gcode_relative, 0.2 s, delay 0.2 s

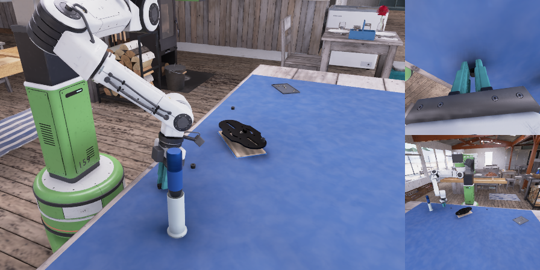R 541 -235 15, -11 -16 -98, 86 -51 -1, 15. Base. Camera 951 -876 557, -37 81 -46, 91 41 0

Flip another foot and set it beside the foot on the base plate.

G91 G1 X3.4 Y6.0 Z7.9 A1.5 B-0.8 C1.1 S12.5
